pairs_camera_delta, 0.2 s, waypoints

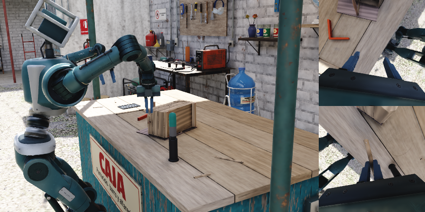R -48 21 1601, 3 97 24, 100 -3 0, 11. L -306 -147 1999, 27 96 -1, -70 19 -68, 70. Base. Camera 599, -3 -97 -24

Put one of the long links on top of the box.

R: position x=+3 y=-4 z=+11 rotation rx=+0.4 ry=-0.1 rz=-0.1 grip=-11 | L: position x=+0 y=+0 z=+0 rotation rx=-0.2 ry=-0.1 rz=-0.3 | base forward=+0 left=+0 turn_left=+0.0
